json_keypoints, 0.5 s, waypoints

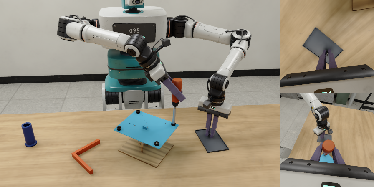R 523 144 1014, 0 64 -77, 100 0 0, 37. L 474 311 775, 0 0 -100, -60 -80 0, 10. Base. Camera 1355 -82 1503, -86 8 -50, 9 100 0
{"right": {"points": [523.8, 67.5, 1105.7, 494.9, 144.3, 1013.6, 552.0, 144.5, 1013.5]}, "left": {"points": [474.5, 311.2, 895.3, 465.2, 299.2, 775.3, 483.1, 323.2, 775.2]}, "base": [0.0, 0.0, 0.000]}

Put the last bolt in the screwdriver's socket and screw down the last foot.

{"right": {"points": [523.5, 68.2, 1100.2, 499.5, 145.2, 1008.2, 547.3, 145.4, 1008.3]}, "left": {"points": [470.5, 314.7, 916.9, 460.3, 301.3, 796.9, 480.0, 327.8, 796.8]}}
